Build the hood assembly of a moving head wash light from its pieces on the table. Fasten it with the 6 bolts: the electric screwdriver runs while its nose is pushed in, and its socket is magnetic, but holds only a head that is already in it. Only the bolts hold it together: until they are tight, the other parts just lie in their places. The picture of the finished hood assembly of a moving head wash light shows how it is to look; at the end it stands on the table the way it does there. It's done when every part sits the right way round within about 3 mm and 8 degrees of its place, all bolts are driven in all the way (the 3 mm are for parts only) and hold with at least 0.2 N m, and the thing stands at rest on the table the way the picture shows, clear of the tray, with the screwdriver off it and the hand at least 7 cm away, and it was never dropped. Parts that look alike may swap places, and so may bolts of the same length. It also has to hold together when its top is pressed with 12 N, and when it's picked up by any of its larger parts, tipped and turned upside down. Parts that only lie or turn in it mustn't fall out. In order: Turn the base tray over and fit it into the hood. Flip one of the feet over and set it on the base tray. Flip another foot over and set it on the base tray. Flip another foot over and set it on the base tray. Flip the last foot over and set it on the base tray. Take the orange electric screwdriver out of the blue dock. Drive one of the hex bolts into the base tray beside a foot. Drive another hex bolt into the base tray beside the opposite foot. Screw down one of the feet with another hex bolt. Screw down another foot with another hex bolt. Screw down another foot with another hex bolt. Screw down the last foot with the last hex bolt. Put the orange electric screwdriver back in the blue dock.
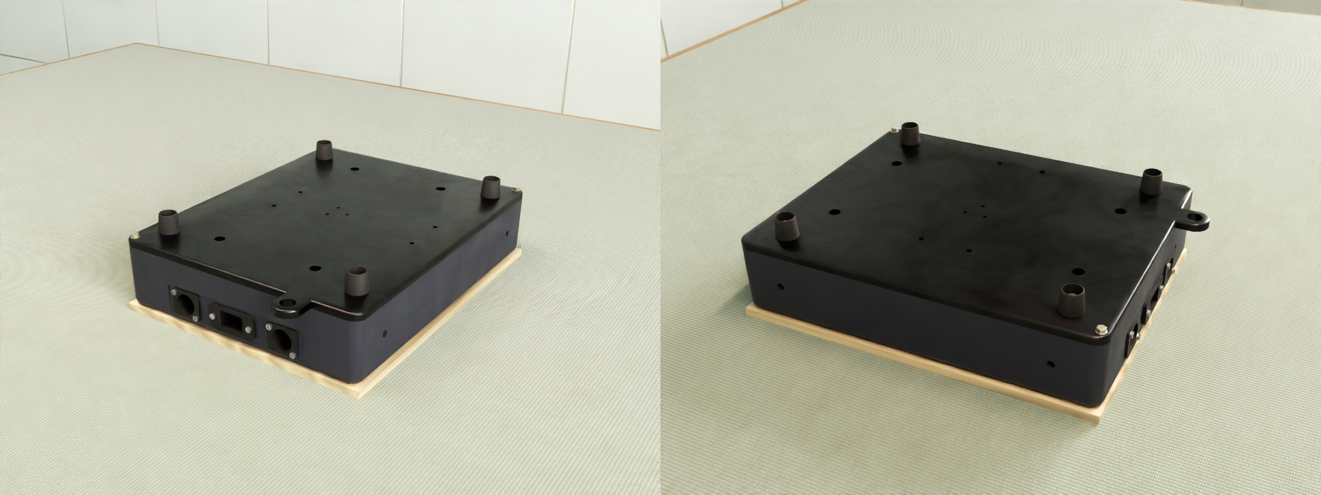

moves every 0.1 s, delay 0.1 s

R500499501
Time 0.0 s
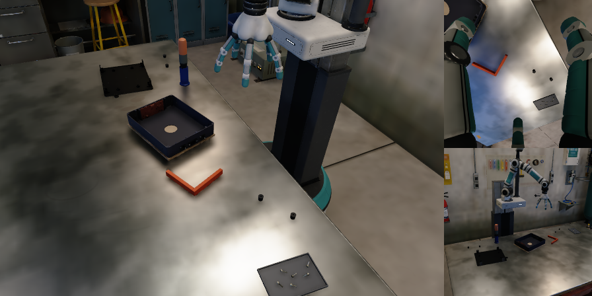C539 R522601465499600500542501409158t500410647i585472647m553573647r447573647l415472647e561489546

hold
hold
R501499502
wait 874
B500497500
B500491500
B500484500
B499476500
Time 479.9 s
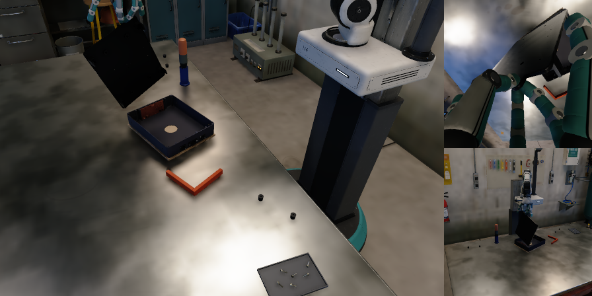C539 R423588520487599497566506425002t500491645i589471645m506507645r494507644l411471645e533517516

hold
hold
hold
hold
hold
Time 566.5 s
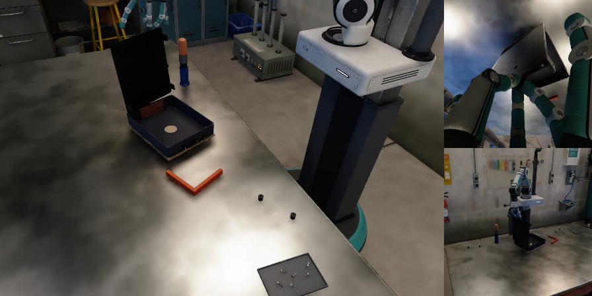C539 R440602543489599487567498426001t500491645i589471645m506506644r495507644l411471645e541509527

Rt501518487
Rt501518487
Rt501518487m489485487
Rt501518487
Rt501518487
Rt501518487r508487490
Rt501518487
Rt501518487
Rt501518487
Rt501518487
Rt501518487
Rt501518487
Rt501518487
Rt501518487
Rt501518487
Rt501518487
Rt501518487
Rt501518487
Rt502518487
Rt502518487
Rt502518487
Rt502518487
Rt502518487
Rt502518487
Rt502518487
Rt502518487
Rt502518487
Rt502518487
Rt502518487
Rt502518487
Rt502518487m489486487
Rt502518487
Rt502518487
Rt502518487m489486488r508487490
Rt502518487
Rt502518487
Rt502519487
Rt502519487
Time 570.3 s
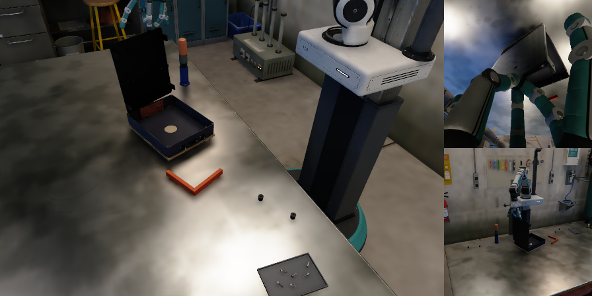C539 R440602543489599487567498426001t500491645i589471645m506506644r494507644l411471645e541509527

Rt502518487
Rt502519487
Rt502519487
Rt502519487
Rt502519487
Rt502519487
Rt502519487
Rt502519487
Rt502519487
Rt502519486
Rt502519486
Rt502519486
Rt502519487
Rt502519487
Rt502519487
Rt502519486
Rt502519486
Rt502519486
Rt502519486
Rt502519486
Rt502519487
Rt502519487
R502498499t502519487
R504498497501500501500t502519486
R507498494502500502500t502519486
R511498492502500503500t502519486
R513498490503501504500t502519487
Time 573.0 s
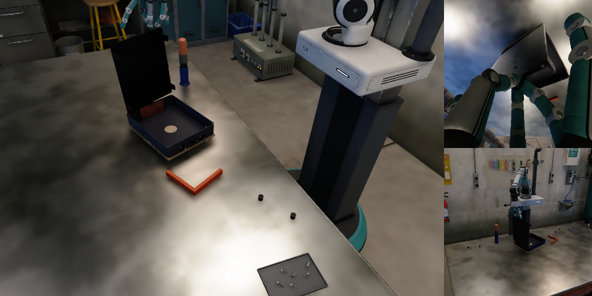C539 R442602541487598488567500426001t500491645i589471645m506506644r494507644l411471645e544506526

R513498489503501504500t502519487
R513498488503501503500t502519487m489487489
R512499489503500503500t502519486r508487490
R512499489503500503500t502519486
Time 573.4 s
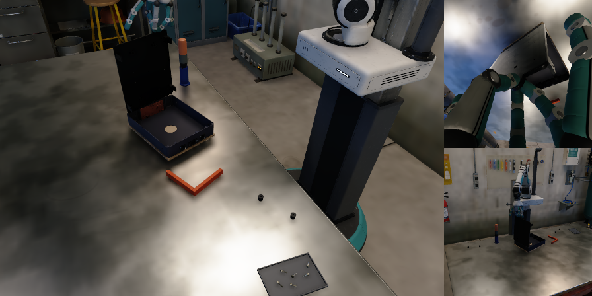C539 R447602537482598493566507425001t500491645i589471645m506507644r494507644l411471645e551500522

R510499491503501503500t502519486
R508499493502501502500t502519487
R504498497501500501500t502519487m490486488
R502498500t502519487
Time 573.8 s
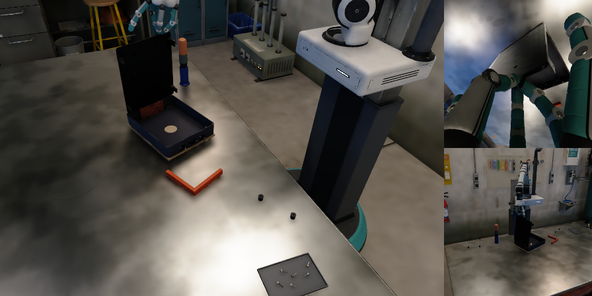C539 R450603534478598496565512425001t500491645i589471645m505507644r494507644l411471645e554498520

Rt502519487
Rt502519487
Rt502519486
Rt502519486
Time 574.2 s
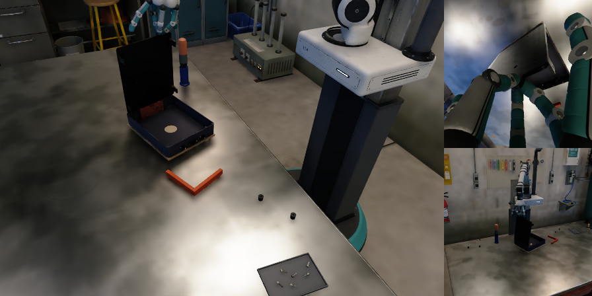C539 R450603534478597496566512426001t500491645i589471645m505507644r494507644l411471645e554498520

Rt502519486
Rt502519487
Rt502519487
Rt502519487
Rt502519487
Rt502519486
Rt502519486
Rt502519486m490486489
Rt502519487
Rt502519487
Rt502519486
Rt502519486
Rt502519486
Rt502519486
Rt502519486
Rt502519486
Rt502519486
Rt502519486
Rt502519486
Rt502519486
Rt502519486
Rt502519486r509487490
Rt502519486
Rt502519486
Rt502519486
Rt502519486
Rt502519486
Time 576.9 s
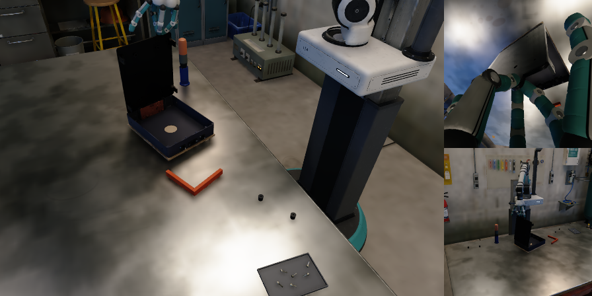C539 R450603534478597496566512426001t500491645i589471645m505507645r494507644l411471645e554498520

Rt502519486
Rt502519486
Rt502519486
Rt502519486
Rt502519486
Rt502519486
Rt501519486
Rt501519486m491485488
Rt501519486
Rt501519486
Rt501519486
Rt501519486
Rt501519486
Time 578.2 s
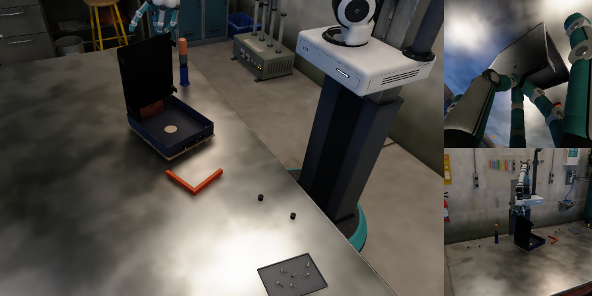C539 R450603534478597496566512426001t500491645i589471645m506507645r494507644l411471645e554498520

Rt501519486
Rt501519486
Rt501519486
Rt501519486
Rt501519486
Rt501519486
Rt501519486
Rt501519486
Rt501519486m490486488
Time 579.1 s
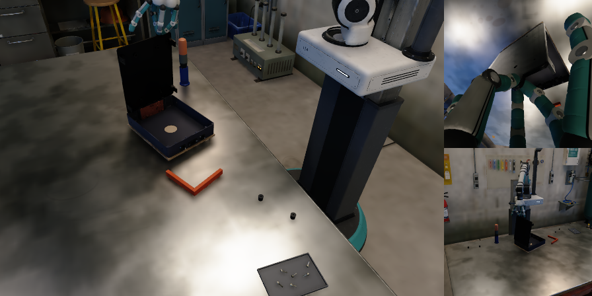C539 R450603534478597496566512426001t500491645i589471645m506507645r494507644l411471645e554498520

Rt501519486
Rt501519486
Rt501519487
Rt501519487
Rt501519486
Rt501519486
Rt501519486
Rt501519487
Rt501519487
R502498499500499501500t501519486
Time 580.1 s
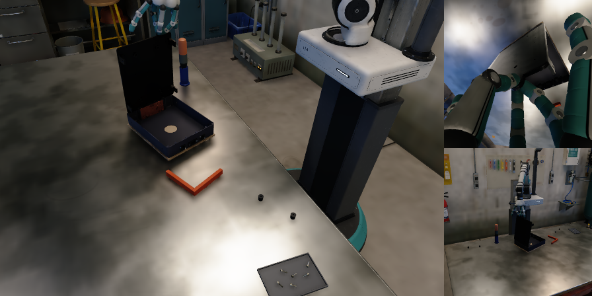C539 R450603534478597496566512426001t500491645i589471645m506507644r494507644l411471645e554498520

R504499498501497502500t501519486
R507500496502497503500t501519486
R510501493503498503500t501519487
R512502491503499504500t501519487
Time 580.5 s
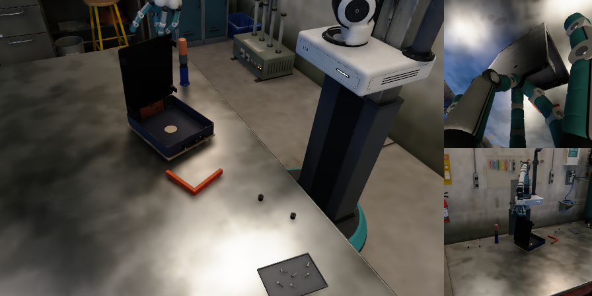C539 R451603532475597497568515428001t500491645i589471645m505507644r494507644l411471645e556496520

R512502490503499505500t501519487
R513502488504500505500t501519487
R514503486505500504500t501519487
R514504484505500505500t501519487m491486489
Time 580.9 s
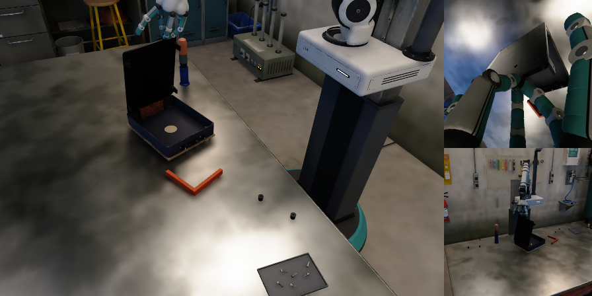C539 R457605527468595503567525430001t500491645i589471645m505507644r494507644l411471645e563492516

R515505484505500505500t501519486
R515505484506500505500t501519486
R514506485506500505500t501519486
R514507485506500505500t501519487
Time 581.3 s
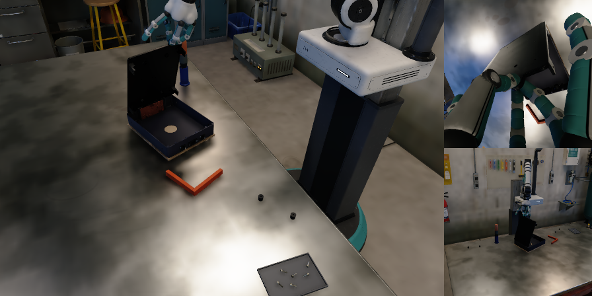C539 R462607521462592510565535432001t500491645i589471645m505507644r494507644l411471645e568490513

R513508484506500506500t501519487
R513509484506500506500t501519487
R512510484506500505500t501519486
R511509487505501504500t501519486r510487489
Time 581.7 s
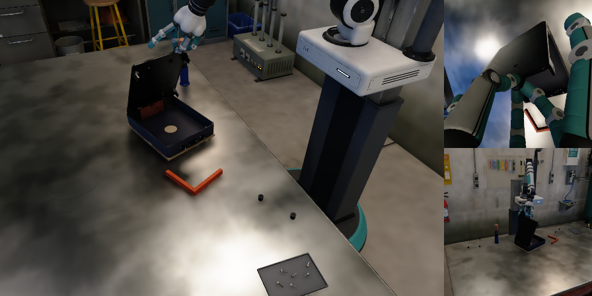C539 R467611514454587518561546436001t500491645i589471645m505507645r494507644l411471645e571489510

R509508490504501504500t501519486m491485488
R506505494503500503500t501518487
Rt501518487
Rt501518487
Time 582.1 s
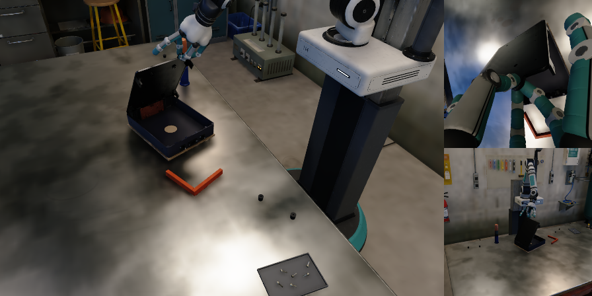C539 R470614510450584523559552438001t500491645i589471645m505507645r494507644l411471645e572489507

Rt501518487
Rt501518487
Rt501518487
Rt501518487
Rt501518487
Rt501518487
Rt501518487m492485488
Rt501518487
Rt501518487
Rt501518487
Rt501518487
Rt501518487
Rt501518487
Rt501518487
Rt501518487
Rt501518487
Rt501518487
Rt501518487
Rt501518487r510487489
Rt501518487
Rt501518487
Rt501518487
Rt501518487
Rt501518487
Rt501518487
Rt501518487
Rt501518487
Rt501518487
Rt501518487r511487489
Rt501518487
Rt501518487
Rt501518487m492484488
Rt501518487
Rt501518487
Rt501518487
Rt501518487
Rt501518487
Rt501518487
Rt501518487
Rt501518487
Rt501518487
Rt501518487
Rt501518487
Rt501518487
Rt501518487
Rt501518487
Rt501518488
Rt501518488
Rt501518488
Rt501518487
Rt501518487
Rt501518487
Rt501518487
Rt501518487
Rt501518487
Rt501518487
Rt501518487
Rt501518487
Rt501518487
Rt501518487
Rt501518487
Rt501518487
Rt501518487
Rt501518487
Rt501518487
Rt501518487
Rt501518487
Rt501518487
Rt501518487
Rt501518487
Rt501518487
Rt501518487
Rt501518487
Rt501518487
Rt501518487
Rt501518487
Rt501518487
Rt501518487
Rt501518487
Rt501518487
Rt501518487m491484488
Rt501518487
Rt501518487
Rt501518487
Rt502518487
Rt502518487
Rt502518487
Rt502518487
Rt502518487
Rt502518487
Rt502518487
Rt502518487
Rt502518487
Rt502518487
Rt502518487
Rt502518487
Rt502518487
Rt502518487
Rt502518487
Rt502518487
Rt502518487
Rt502518487
Rt502518487
Rt502518487
Rt502518487
Rt502518487
Rt502518487
Rt502518487
Rt502518487
Rt502518488
Rt502518488
Rt502518487
Rt502518487
Rt502518487
Rt502518487
Rt502518487
Rt502518487
Rt502518487
Rt502518487
Rt502518488
Rt502518488
Rt502518487
Rt502518487
Rt502518487
Rt502518487
Rt502518487
Rt502518487
Rt502518487
Rt502518488
Rt502518488
Rt502518487
Rt502518487
Rt502518487
Rt502518487
Rt502518487
Rt502518487
Rt502518487
Rt502518487
Rt502518487
Rt502518487
Rt502518487
Rt502518487
Rt502518487
Rt502518487
Rt502518487
Rt502518487
Rt502518487
Rt502518487
Rt502518487
Rt502518487
Rt502518487
Rt502518487
Rt502518487
Rt502518487
Rt502518487
Rt502518487
Rt502518487
Rt502517487
Rt502517487
Rt502517487
Rt502517488r510488489
Rt502517488
Rt502517488
Rt502517488
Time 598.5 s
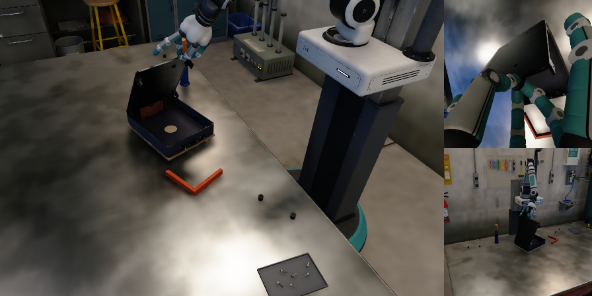C539 R470614510450584523559552438001t500491645i589471645m506507644r494507644l411471645e572489507

Rt502517488
Rt502517488
Rt502517488
Rt502517488m490484487
Rt502517488
Rt502517488
Rt502517488
Rt502517488
Rt502517488
Rt502517488
Rt502517488
Rt502517488
Rt502517488
Rt502517488
Rt502517488
Rt502517488
Rt502517488
Rt502517488
Rt502517488
Rt502517488
Rt502517488
Rt502517488m491483487
Rt502517489r510488490
Rt502517489
Rt502517488
Rt502518488
Rt502518488
Rt502518488
R501500500t502517488
R503501498500500501500t502517488
R505503496501500502500t502518488
R506504495502500502500t502518488
R507506494503500502500t502518488
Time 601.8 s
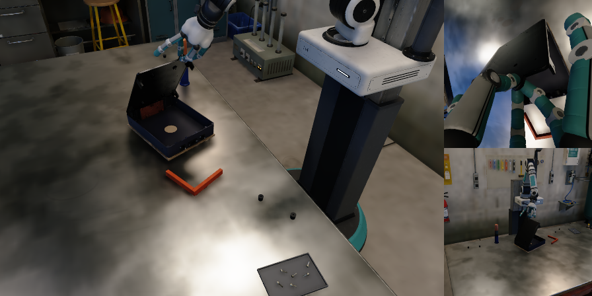C539 R471615508448582524558554439001t500491645i589471645m506507644r494507644l411471645e572489506

R509507493504500503500t502517488m490483487
R509508493504499504500t502517488
R507507493503499503500t502517488
R505506493503500502500t502517488
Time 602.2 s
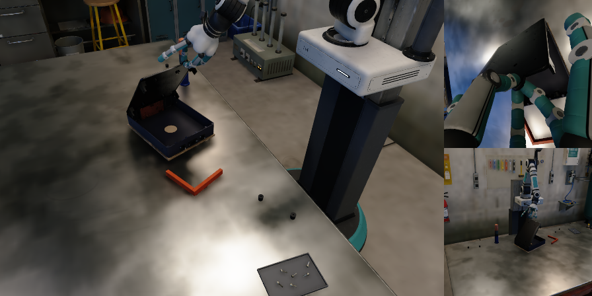C539 R474618505445578528555560442001t500491645i589471645m506507645r494507644l411471645e570489504

R504504494502500502500t502517488
R503503495502500502500t502517488
R504503498t502517488
R505503499501499501500t502517488
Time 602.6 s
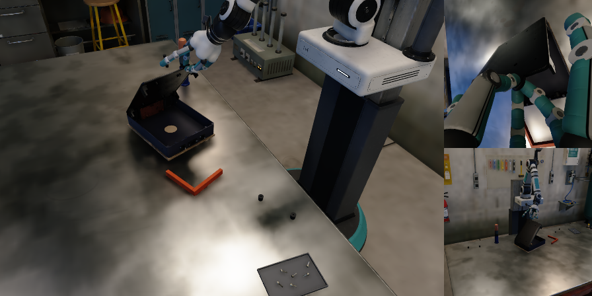C539 R475620503443576530554563443001t500491645i589471645m506507645r494507644l411471645e569490502

R506503500501499502500t502517488
R506503499502500502500t502517488
R505503498t502517488
R504503497502500501500t502517488
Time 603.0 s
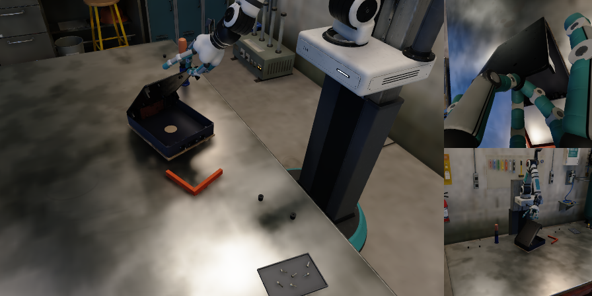C539 R477622502441574532552565445001t500491645i589471645m506507645r494507644l411471645e568491501

R503502496502500502500t502517488
R503503496502500502500t502517488
R504505496502500502500t502517488
R505506496502499502500t502517488
